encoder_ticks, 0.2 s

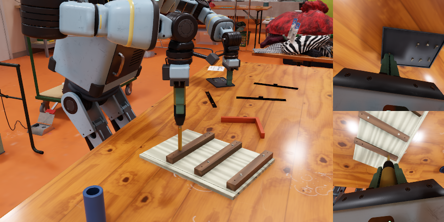R joints 117 70 -101 117 -93 82 26, 425 -354 161, 1 0 -100, 35 -94 0, 32. L joints 75 75 -80 114 -111 70 -106, 378 393 15, 0 0 -100, -52 86 0, 2. Torso joints 433. Base. Camera 730 -1104 471, -39 84 -37, 91 41 -2
3381,2850,897,3382,994,2983,2346,32,2905,2898,1136,3349,783,2841,840,2,433,0,0,2048

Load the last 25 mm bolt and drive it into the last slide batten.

3373,2851,892,3381,987,2969,2345,0,2906,2896,1137,3348,784,2843,840,0,433,0,0,2048
